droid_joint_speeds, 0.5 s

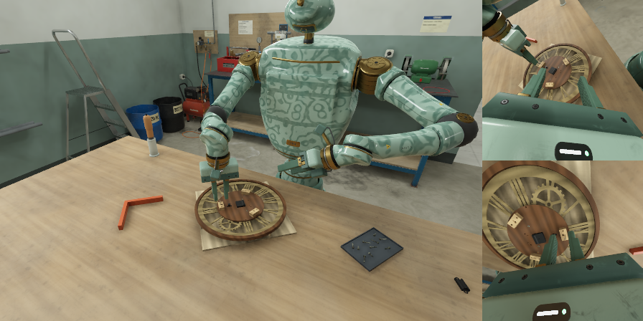R joints 67 6 -49 65 93 -132 -134, 578 -82 93, -2 -1 -100, 69 -73 -1, 22. L joints 69 55 -75 110 131 -52 101, 454 90 176, 1 -85 -52, -83 29 -48, 62. Torso joints 286. Base. Camera 1098 306 578, -75 -45 -49, -51 86 -1

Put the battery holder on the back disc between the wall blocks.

[0.01, 0.00, 0.00, 0.01, 0.02, -0.01, 0.01, 0.80, 0.05, 0.32, 0.08, -0.16, 0.11, -0.62, -0.99, 0.43, -0.004, 0.000, 0.000, 0.000]
